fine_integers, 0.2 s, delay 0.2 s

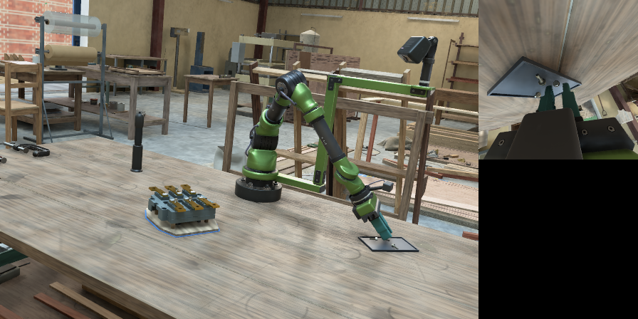R 78 494 28, -26 60 -76, -96 -25 13, 18. Camera 1481 820 532, -83 -51 -23, -54 83 10
7807,49409,2771,-20815,16840,8744,1771

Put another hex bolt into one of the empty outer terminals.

7795,49431,2444,-20814,16843,8737,0
